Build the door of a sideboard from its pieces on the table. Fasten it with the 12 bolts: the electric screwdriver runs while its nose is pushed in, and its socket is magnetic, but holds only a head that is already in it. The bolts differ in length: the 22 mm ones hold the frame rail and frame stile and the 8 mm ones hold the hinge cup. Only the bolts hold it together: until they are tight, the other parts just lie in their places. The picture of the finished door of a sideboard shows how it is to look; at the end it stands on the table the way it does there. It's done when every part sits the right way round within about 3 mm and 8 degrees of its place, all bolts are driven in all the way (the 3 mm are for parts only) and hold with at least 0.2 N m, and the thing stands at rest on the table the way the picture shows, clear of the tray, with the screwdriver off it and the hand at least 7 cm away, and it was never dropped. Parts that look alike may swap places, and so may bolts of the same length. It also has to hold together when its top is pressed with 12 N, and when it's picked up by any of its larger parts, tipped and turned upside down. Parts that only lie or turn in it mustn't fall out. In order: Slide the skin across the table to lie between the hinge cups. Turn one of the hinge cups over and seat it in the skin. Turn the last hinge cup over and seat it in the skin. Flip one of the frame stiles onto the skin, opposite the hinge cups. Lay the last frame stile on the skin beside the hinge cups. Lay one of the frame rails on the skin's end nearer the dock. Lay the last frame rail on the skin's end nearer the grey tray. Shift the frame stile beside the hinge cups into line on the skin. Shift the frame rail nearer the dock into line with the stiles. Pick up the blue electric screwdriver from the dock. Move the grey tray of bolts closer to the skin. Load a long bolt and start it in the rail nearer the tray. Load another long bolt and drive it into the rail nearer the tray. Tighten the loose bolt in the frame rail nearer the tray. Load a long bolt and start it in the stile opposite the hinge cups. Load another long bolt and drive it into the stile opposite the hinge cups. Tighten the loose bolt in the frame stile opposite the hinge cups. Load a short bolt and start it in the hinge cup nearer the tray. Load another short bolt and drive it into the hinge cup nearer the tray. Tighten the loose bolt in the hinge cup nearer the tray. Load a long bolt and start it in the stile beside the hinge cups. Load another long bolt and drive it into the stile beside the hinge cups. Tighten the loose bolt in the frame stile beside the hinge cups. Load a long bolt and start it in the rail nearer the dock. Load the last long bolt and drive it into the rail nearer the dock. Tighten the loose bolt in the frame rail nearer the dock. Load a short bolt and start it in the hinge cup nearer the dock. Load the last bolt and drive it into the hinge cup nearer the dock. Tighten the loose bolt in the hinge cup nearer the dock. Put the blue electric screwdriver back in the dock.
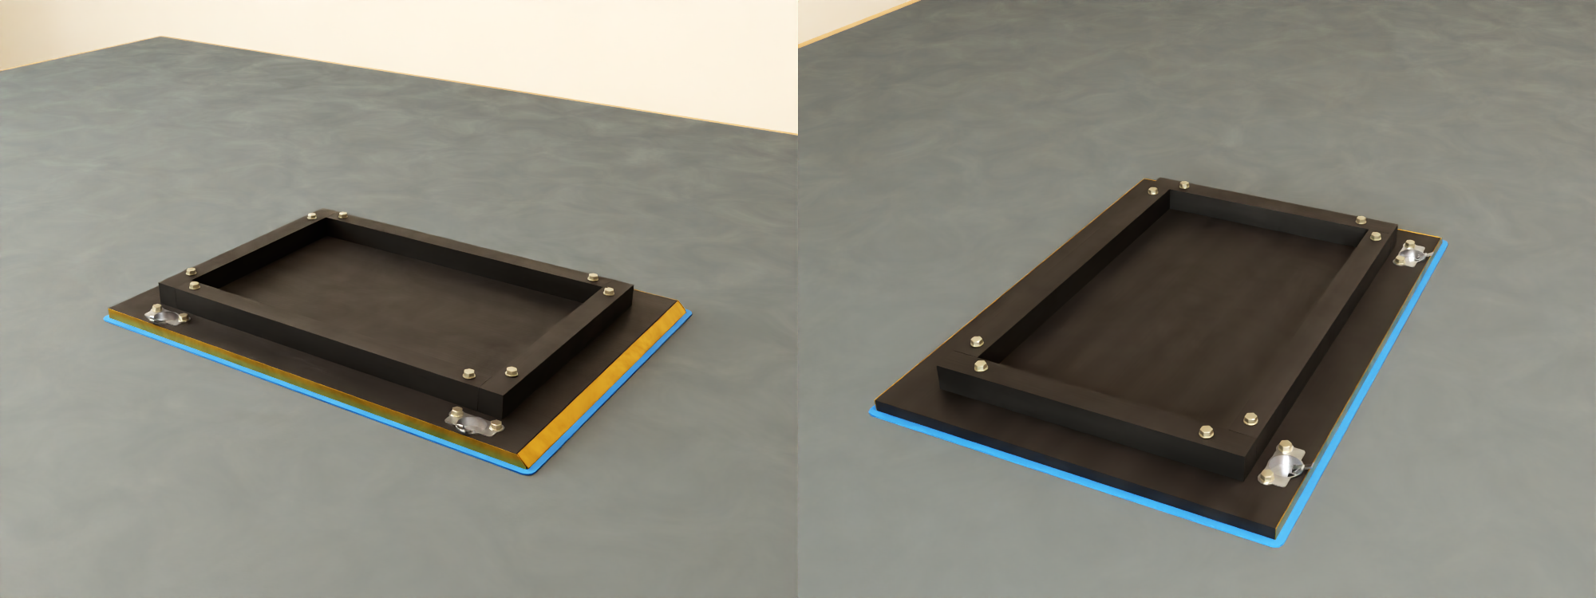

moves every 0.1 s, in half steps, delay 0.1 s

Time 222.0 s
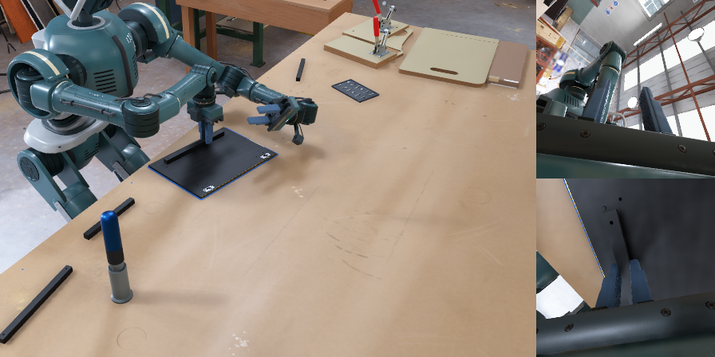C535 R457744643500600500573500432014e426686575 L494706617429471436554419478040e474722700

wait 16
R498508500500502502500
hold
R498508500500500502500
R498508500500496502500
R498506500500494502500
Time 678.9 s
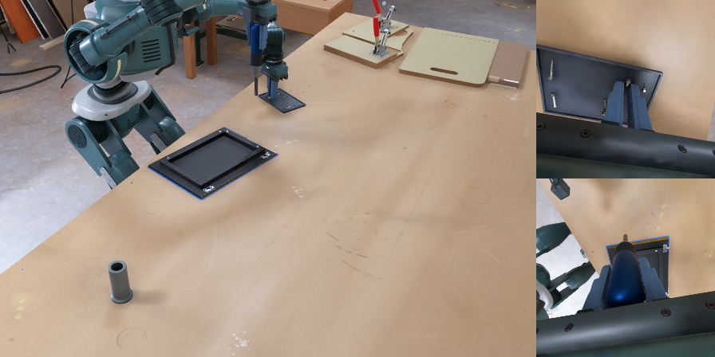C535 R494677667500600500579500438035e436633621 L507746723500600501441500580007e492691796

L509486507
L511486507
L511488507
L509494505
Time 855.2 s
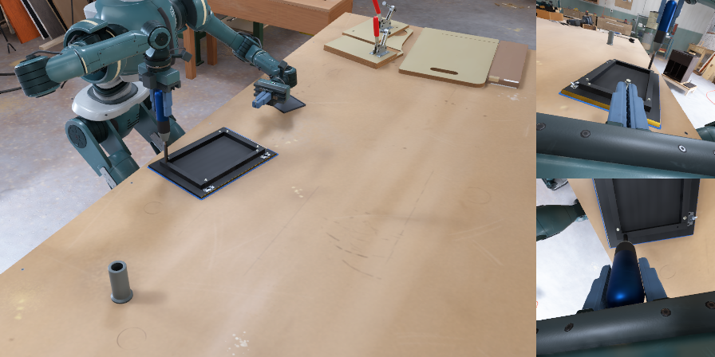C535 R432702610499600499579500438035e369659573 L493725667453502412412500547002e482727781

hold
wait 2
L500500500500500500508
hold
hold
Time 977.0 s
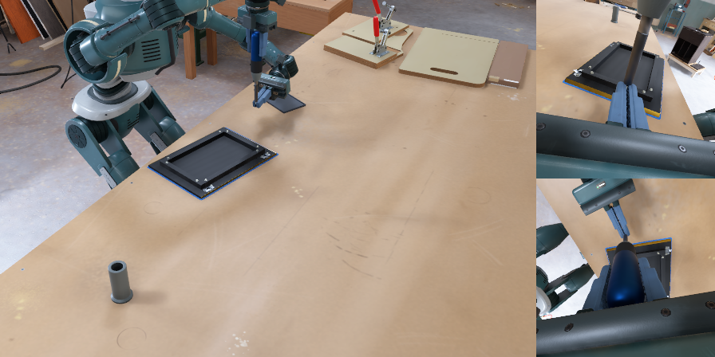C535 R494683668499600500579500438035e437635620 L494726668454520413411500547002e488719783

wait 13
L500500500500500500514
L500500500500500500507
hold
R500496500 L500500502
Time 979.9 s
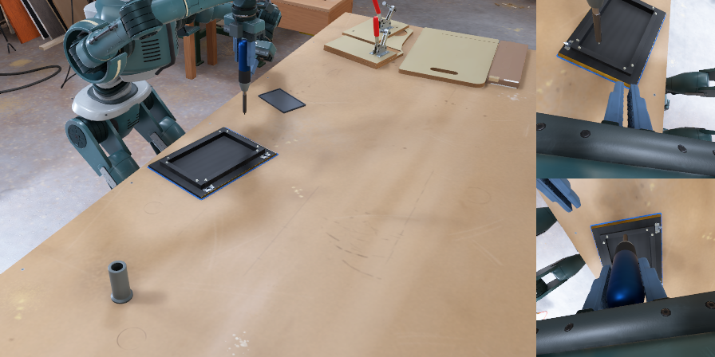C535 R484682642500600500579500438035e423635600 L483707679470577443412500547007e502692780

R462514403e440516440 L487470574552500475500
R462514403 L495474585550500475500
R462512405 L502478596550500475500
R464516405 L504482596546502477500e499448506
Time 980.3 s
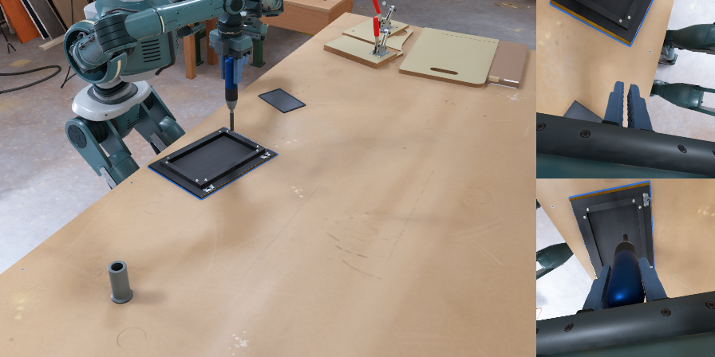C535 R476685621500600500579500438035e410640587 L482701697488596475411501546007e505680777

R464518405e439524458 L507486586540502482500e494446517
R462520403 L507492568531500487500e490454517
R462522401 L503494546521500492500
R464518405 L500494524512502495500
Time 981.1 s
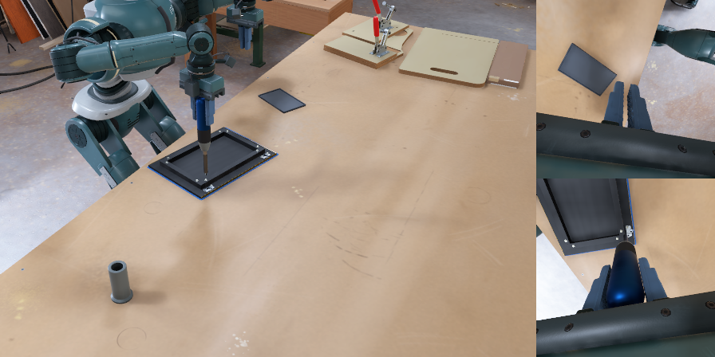C535 R461696584499600500579500438035e388652575 L484698713501600500412501547007e503670781

R494514483
R498508496
R500502500
hold
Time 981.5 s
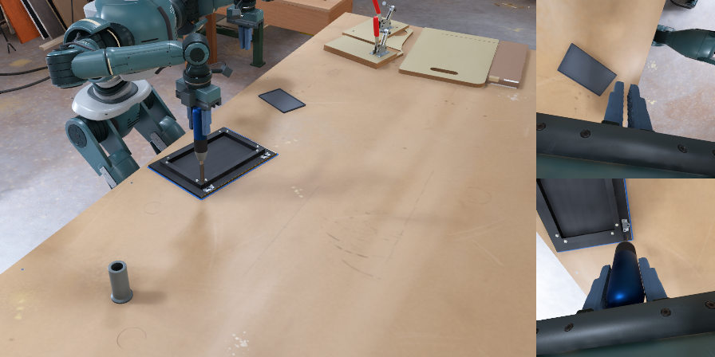C535 R460699581499600499579500438035e387653574 L484698713501600500412501547007e503670781

hold
hold
hold
hold
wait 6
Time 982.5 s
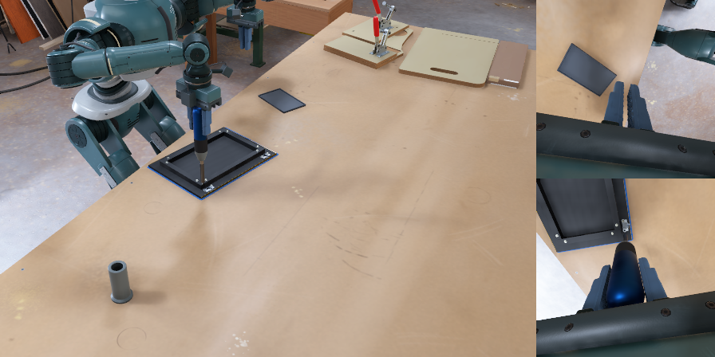C535 R461698581499600499579500438035e387653574 L484698713501600500412501547007e503670781

hold
hold
hold
hold
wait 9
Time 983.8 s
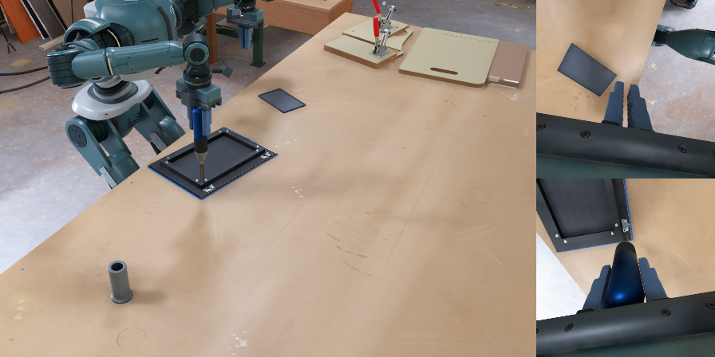C535 R461698581499600499579500438035e387653574 L484698713501600500412501547007e503670781

hold
hold
hold
hold
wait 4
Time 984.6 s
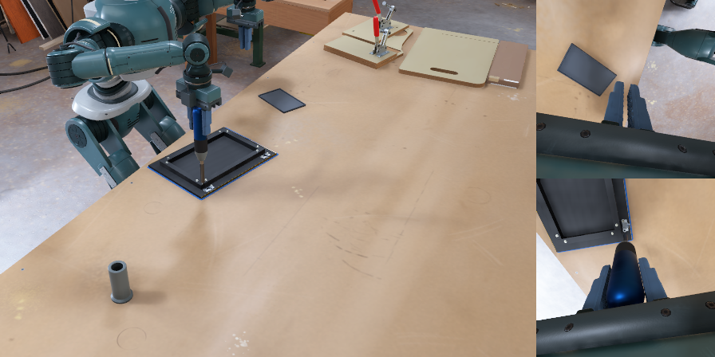C535 R461698581499600499579500438035e387653574 L484698713501600500412501547007e503670781

hold
hold
hold
hold
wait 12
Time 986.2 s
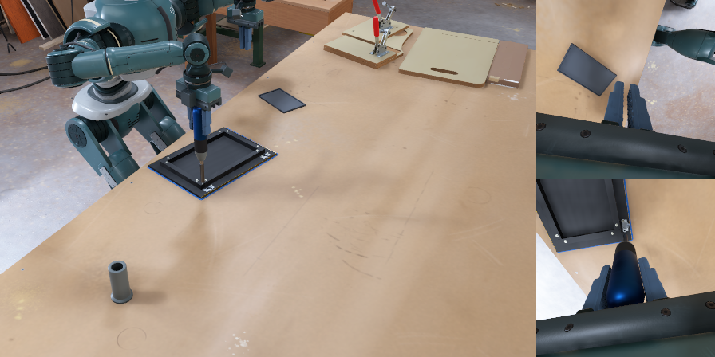C535 R461698581499600499579500438035e387653574 L484698713501600500412501547007e503670781

hold
hold
hold
hold
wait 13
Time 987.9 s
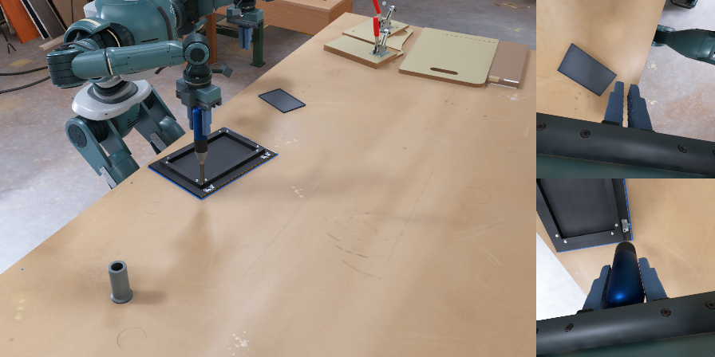C535 R461698581499600499579500438035e387653574 L484698713501600500412501547007e503670781

hold
hold
hold
hold
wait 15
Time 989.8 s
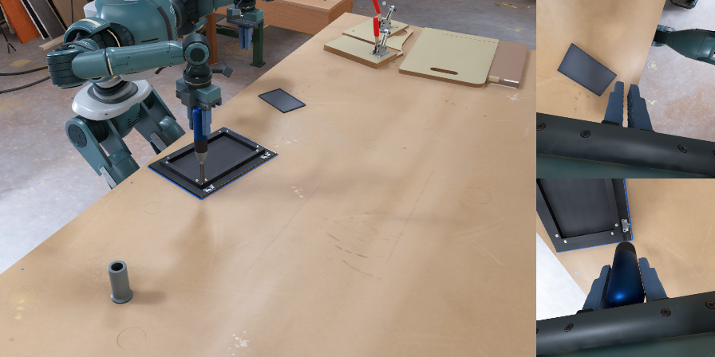C535 R461698581499600499579500438035e387653574 L484698713501600500412501547007e503670781

hold
hold
hold
hold
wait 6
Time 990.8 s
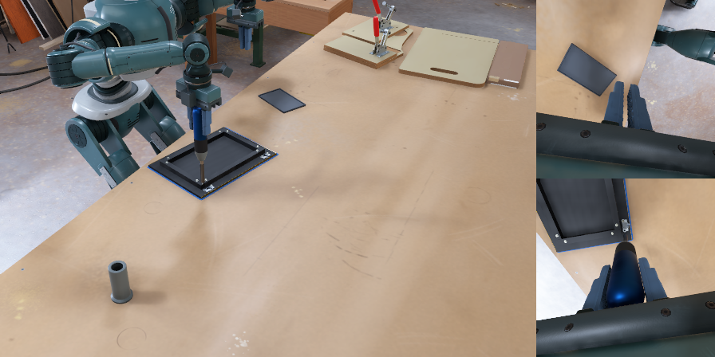C535 R461698581499600499579500438035e387653574 L484698713501600500412501547007e503670781

hold
hold
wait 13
R500498502
R503502506
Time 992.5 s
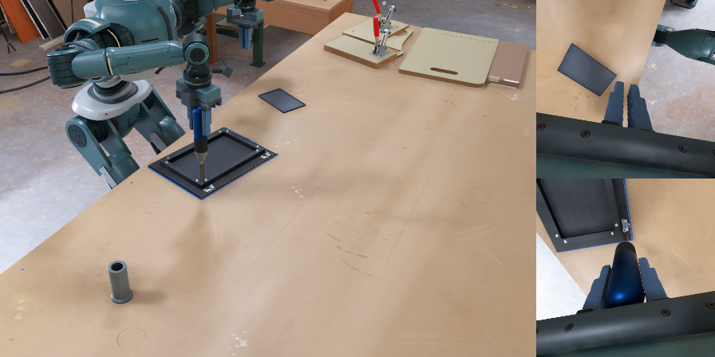C535 R461698581499600499579500438035e387653574 L484698713501600500412501547007e503670781

R507506507
R507510507
R505512506
R500512504
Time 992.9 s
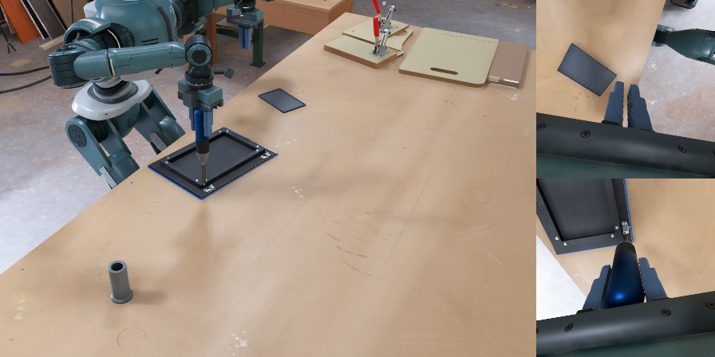C535 R462701583499600499579500438035e388654574 L484699713501600500412501547007e503670781

R500510502
R500510500
R500510500
R498508500
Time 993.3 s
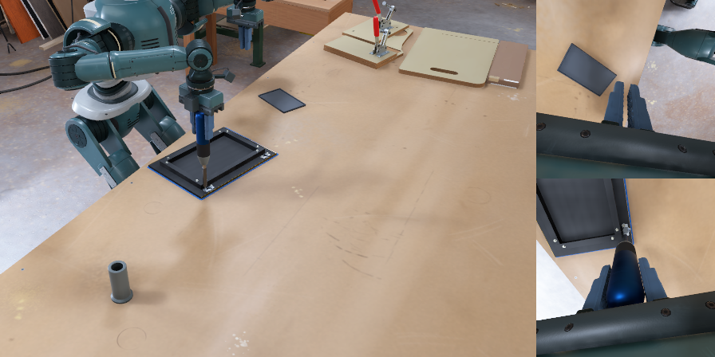C535 R462703583499600499579500438035e388655574 L484699713501600500412501547007e503670781

R498506500
R500504500
R500502500
hold
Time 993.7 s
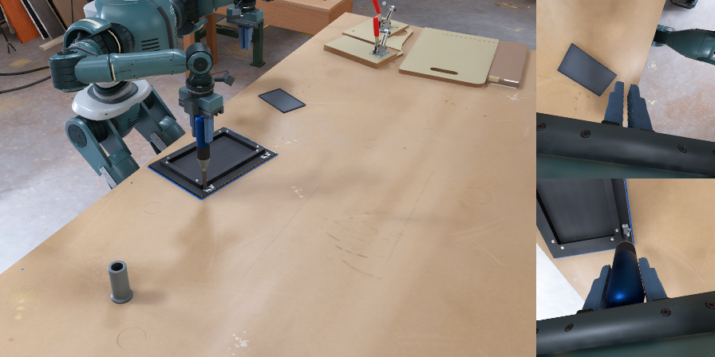C535 R462705583499600500579500438035e388655574 L484698713501600500412501547007e503670781

hold
hold
hold
hold
R500498500
R500500500
R500502500
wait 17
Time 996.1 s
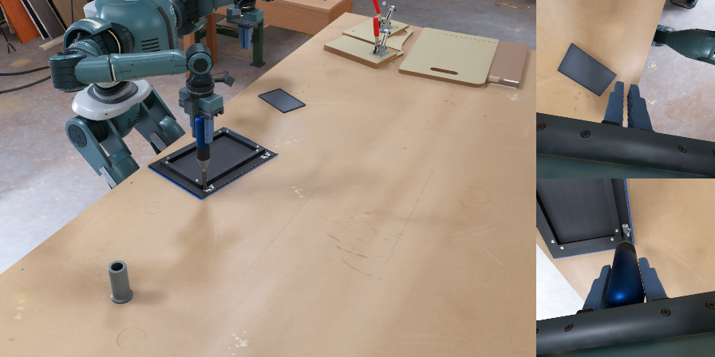C535 R462705583499600499579500438035e388656574 L484698713501600500412501547007e503670781

hold
hold
hold
hold
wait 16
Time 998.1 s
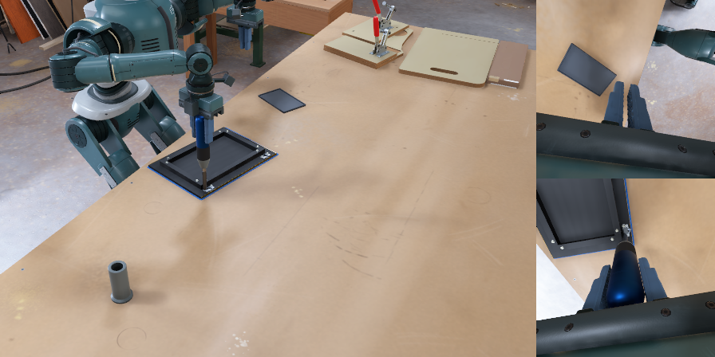C535 R462705583499600499579500438035e388656574 L484698713501600500412501547007e503670781

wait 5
R500504500
R500506500
R500508500
R500510500
hold
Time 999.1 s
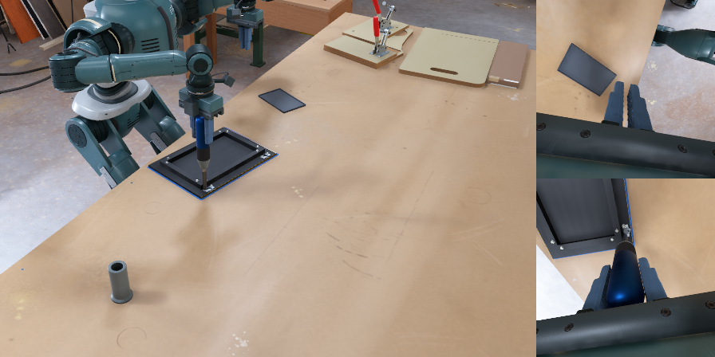C535 R462706583499600499579500438035e388656573 L484698713501600500412501547007e503670781

hold
hold
hold
hold
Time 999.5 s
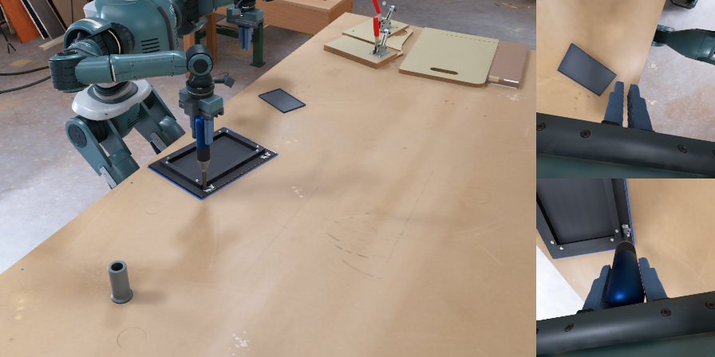C535 R462706583499600499579500438035e388656573 L484698713501600500412501547007e503670781

hold
hold
hold
hold
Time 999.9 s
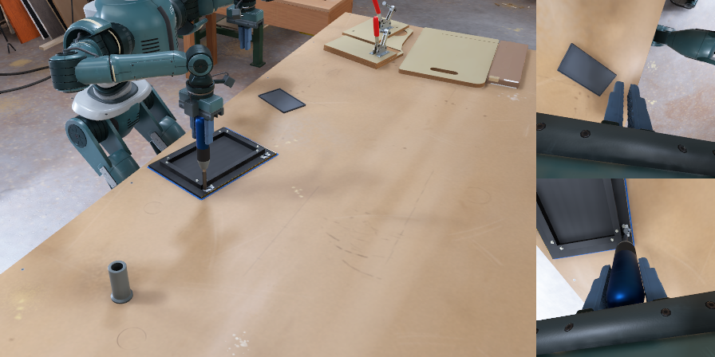C535 R462706583499600499579500438035e388656573 L484698713501600500412501547007e503670781

hold
hold
hold
hold
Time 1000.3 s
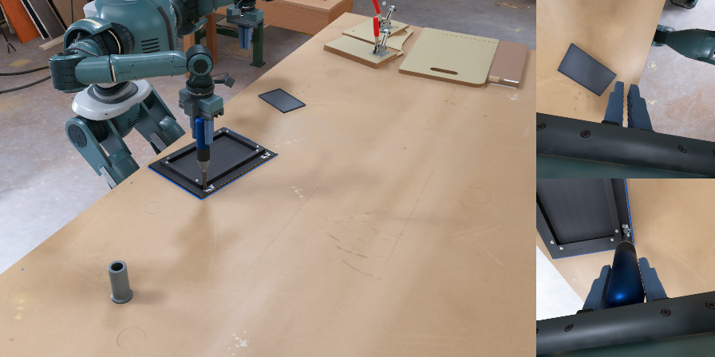C535 R462706583499600499579500438035e388656573 L484698713501600500412501547007e503670781

hold
hold
R500502500
R500500500
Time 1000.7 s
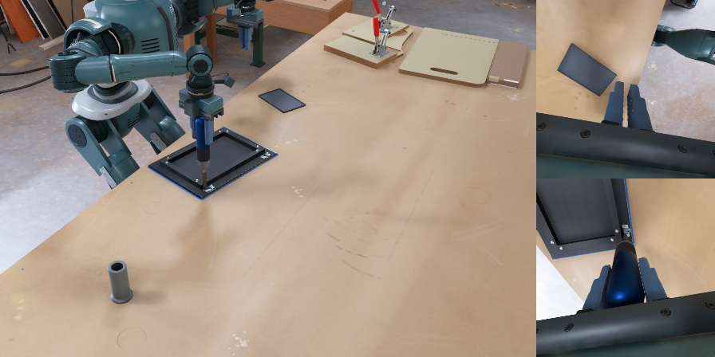C535 R462706583499600499579500438035e388656573 L484698713501600500412501547007e503670781

R500498500
hold
hold
hold
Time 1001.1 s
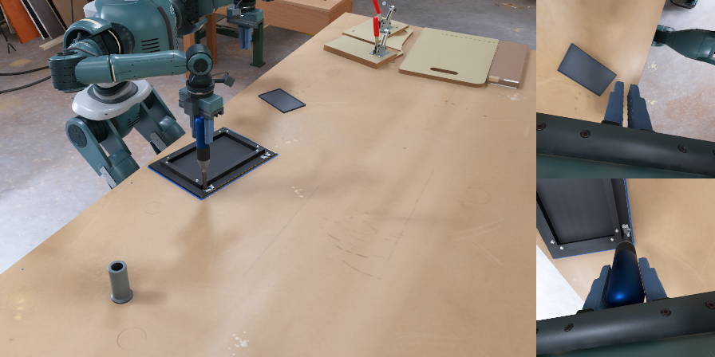C535 R462706583499600499579500438035e388656573 L484698713501600500412501547007e503670781

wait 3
R500504500
R500508500
R500510500
R500510500
R500510500
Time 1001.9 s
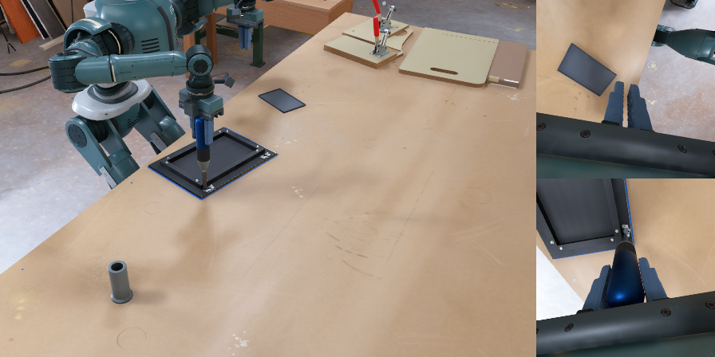C535 R462706583499600499579500438035e388656573 L484698713501600500412501547007e503670781

hold
hold
hold
hold
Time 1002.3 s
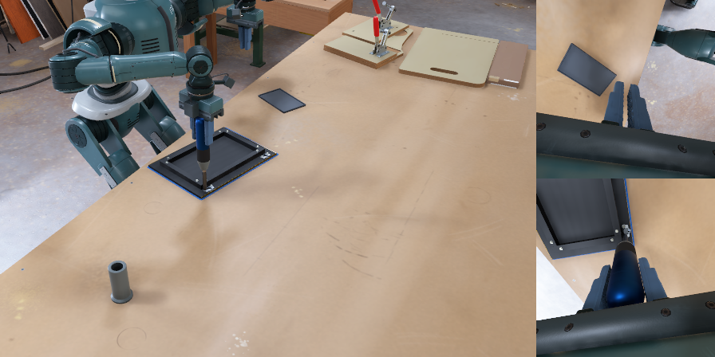C535 R462707583499600499579500438035e388656573 L484698713501600500412501547007e503670781

R500508500
hold
hold
hold
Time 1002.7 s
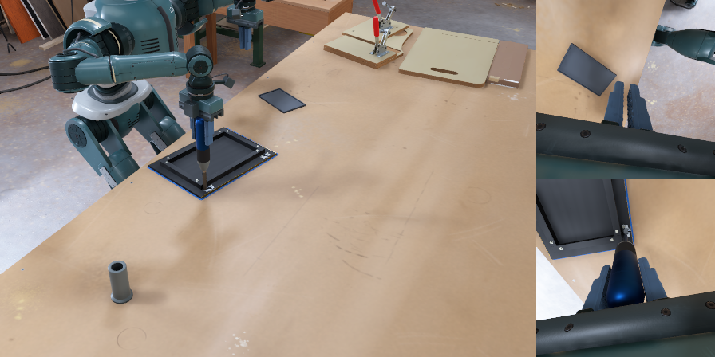C535 R462707583499600499579500438035e388656573 L484698713501600500412501547007e503670781

hold
hold
hold
hold
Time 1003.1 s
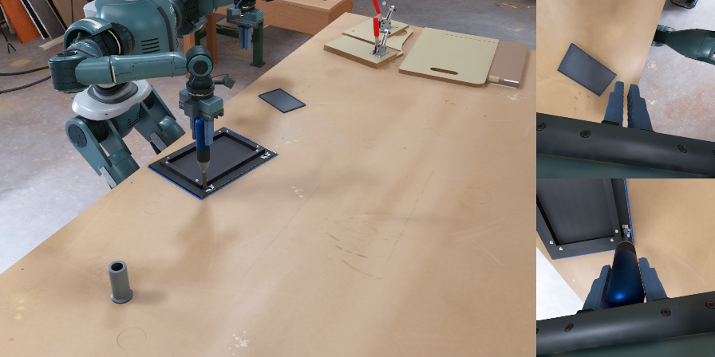C535 R462707583499600499579500438035e388656573 L484698713501600500412501547007e503670781

hold
R500508500
hold
hold
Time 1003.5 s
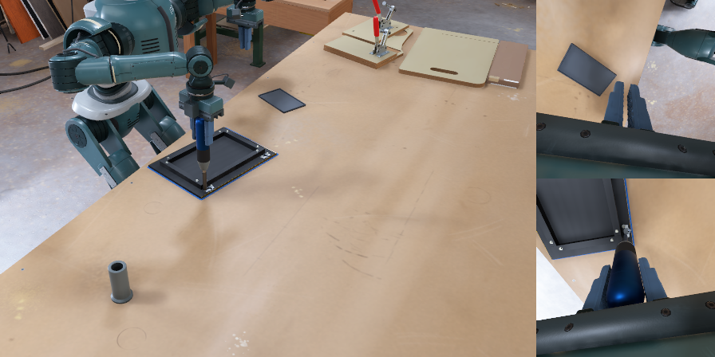C535 R462707583499600499579500438035e388656573 L484698713501600500412501547007e503670781

hold
hold
hold
hold
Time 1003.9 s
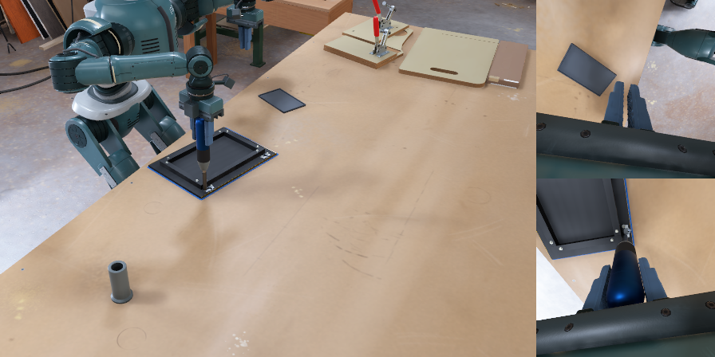C535 R462707583499600499579500438035e388656573 L484698713501600500412501547007e503670781

hold
hold
hold
hold
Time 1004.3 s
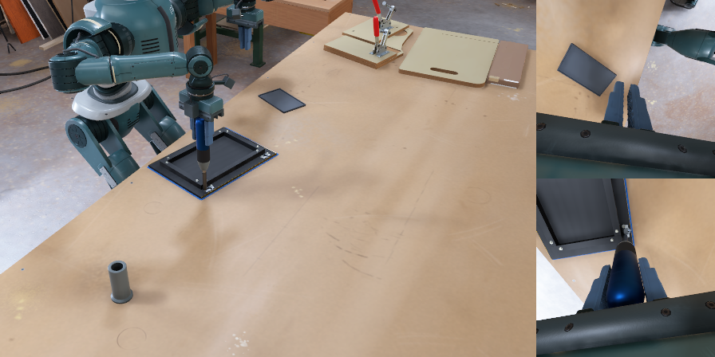C535 R462707583499600499579500438035e388656573 L484698713501600500412501547007e503670781

hold
hold
hold
R500504500
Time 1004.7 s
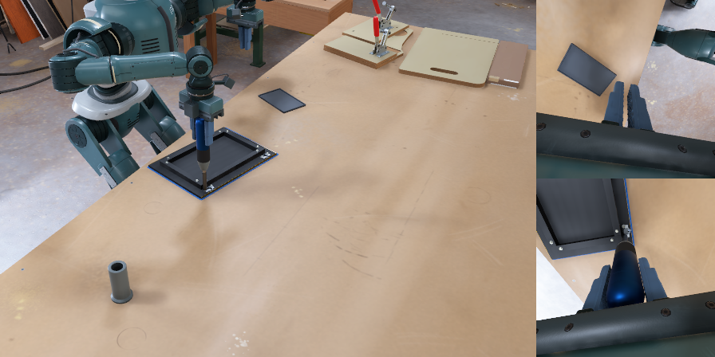C535 R462707583499600499579500438035e388656573 L484698713501600500412501547007e503670781

R500500500
R500494500e498492504
R500484502
R500470502
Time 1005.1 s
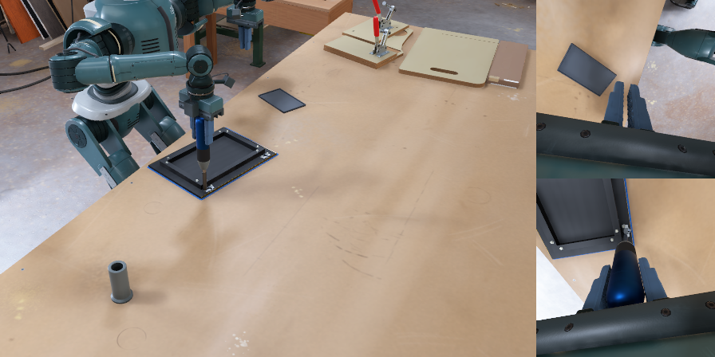C535 R462706583499600499579500438035e388655574 L484699713501600500412501547007e503670780

R504458504 L498500500
R509464509
R516480516
R516498518
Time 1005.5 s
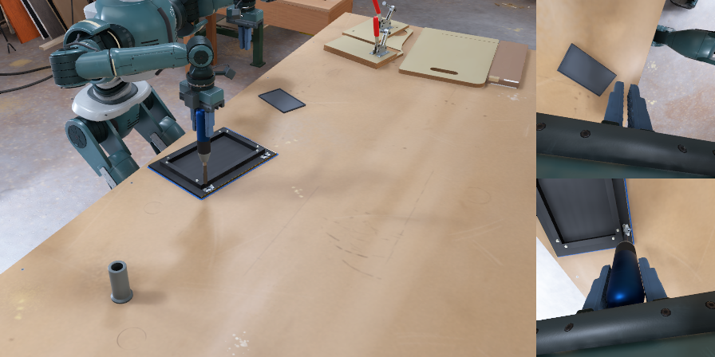C535 R463700585499600499579500438035e390653575 L484699713501600500412501547007e503670780

R514514517
R509522511
R505520506
R502514502
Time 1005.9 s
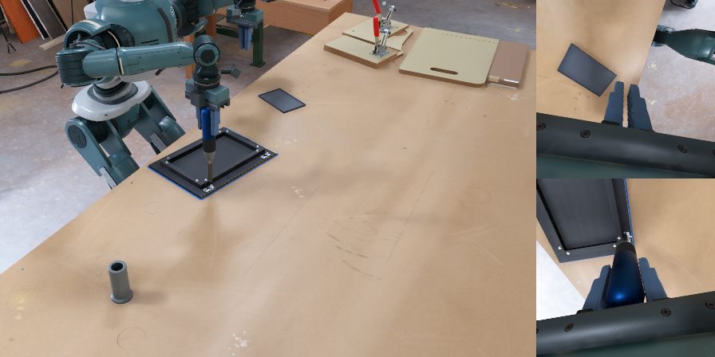C535 R466703587499600499579500438035e392654575 L484699713501600500412501547007e503670780

R500508500
R500504500
R500504500
R498510500
